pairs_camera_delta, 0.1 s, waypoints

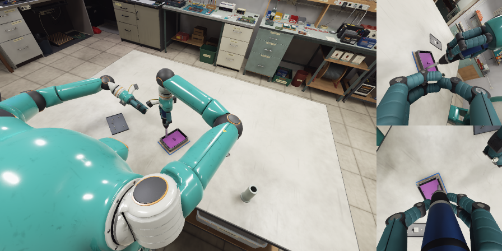R -107 -30 817, -10 64 77, -37 -74 57, 27, tips 0 -22 144, 12 22 146, -12 22 146. L -210 -68 850, 79 60 13, 13 5 -99, 0, tips 0 5 128, 12 -4 129, -12 -4 130. Base. Camera 1530, 8 -66 -74

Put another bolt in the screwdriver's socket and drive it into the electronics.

R: position x=+0 y=+0 z=-1 rotation rx=+0.1 ry=+0.0 rz=+0.1 grip=-15 thumb thumb_x=+0 thumb_y=+31 thumb_z=-15 index index_x=+0 index_y=-26 index_z=-10 middle middle_x=+0 middle_y=-25 middle_z=-11 | L: position x=+14 y=+8 z=+0 rotation rx=+0.0 ry=-0.1 rz=-0.1 thumb thumb_x=+0 thumb_y=-1 thumb_z=-1 index index_x=+0 index_y=+1 index_z=-1 middle middle_x=+0 middle_y=+1 middle_z=-1 | base forward=+0 left=+1 turn_left=+0.0
